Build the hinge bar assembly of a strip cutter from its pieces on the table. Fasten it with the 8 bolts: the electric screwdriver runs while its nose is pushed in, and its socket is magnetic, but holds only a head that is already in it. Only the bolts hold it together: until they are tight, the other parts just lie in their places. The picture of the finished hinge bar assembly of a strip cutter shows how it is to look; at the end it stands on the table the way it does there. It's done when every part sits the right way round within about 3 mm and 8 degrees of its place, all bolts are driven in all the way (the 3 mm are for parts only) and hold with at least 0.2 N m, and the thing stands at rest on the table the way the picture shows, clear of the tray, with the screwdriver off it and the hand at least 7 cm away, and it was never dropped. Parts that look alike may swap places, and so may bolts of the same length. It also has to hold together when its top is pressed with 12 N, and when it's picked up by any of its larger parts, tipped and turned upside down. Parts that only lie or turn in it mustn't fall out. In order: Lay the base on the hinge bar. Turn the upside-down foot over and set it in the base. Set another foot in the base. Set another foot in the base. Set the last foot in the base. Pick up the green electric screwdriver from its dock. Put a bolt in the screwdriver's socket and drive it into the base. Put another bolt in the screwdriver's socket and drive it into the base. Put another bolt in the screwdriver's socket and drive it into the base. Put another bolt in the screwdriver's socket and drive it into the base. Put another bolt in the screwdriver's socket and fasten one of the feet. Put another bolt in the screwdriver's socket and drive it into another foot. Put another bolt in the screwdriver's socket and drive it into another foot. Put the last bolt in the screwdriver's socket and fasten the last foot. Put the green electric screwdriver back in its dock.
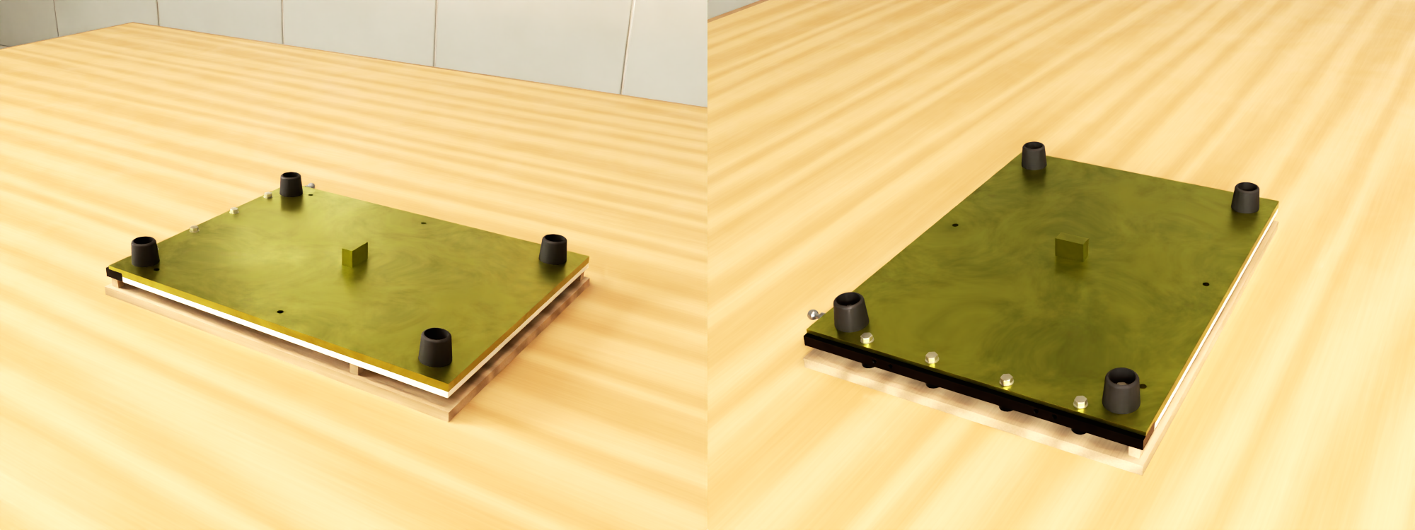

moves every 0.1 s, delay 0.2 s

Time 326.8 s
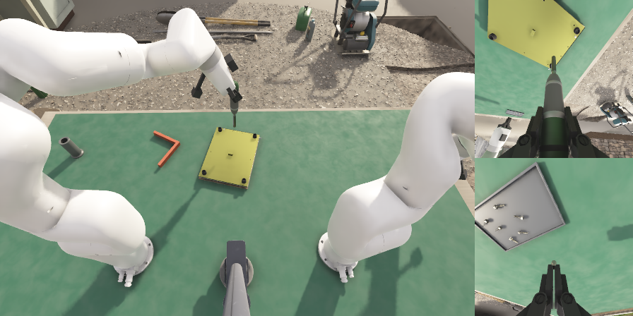C557 R652678359477596516445500417002e588560308 L501630395543589513472500596030e423558295

R465499508507469504500 L511493486500504500500
R466498509507470504500 L505496493
R466498509508471504500 L502498497500501499500
R465499510509471505500 L500499500
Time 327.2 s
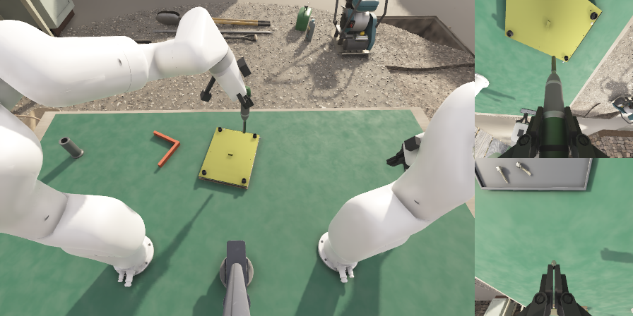C557 R637677362465593512488508401002e589559302 L507627387544589509479500598030e423558292

R466499509510471505500
R466498508511472506500
R465498507512472506500
R463499509513472506500
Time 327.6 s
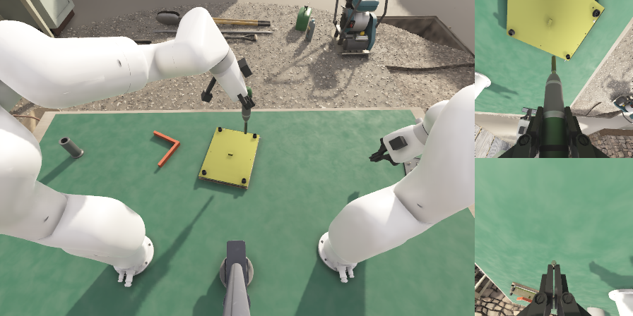C557 R622677366455589507531523408002e588559302 L507626386545589509480500598030e423558292

R463500510513472506500
R466500508514473507500
R468499507515474507500
R469499507515475508500
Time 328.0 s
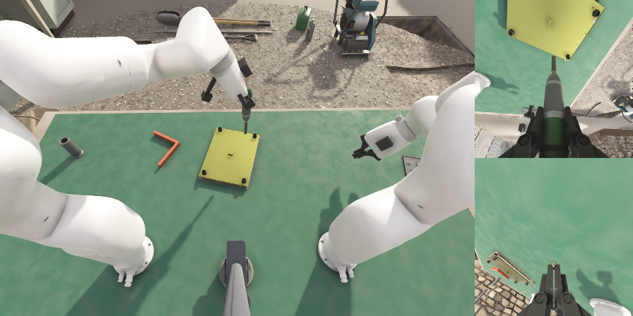C557 R606677370445584502562543434002e587559304 L507626386545589509480500598030e423558292

R467500508515475508500
R466499509517475508500
R464499510518475508500e489503513
R463500510518476509500
